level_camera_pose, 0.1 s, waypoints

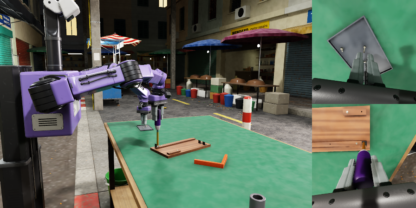R 7 261 1224, -2 100 2, -72 1 -70, 31. L -89 400 1703, 0 100 0, -90 0 43, 9. Base. Camera 1203, 0 15 99, 100 0 0
R502565556498600502428501430031 L478600676500600500410500543009 B500500500

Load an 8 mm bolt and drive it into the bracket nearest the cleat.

R502565556498600502428500430022 L478600676500600500410500543019
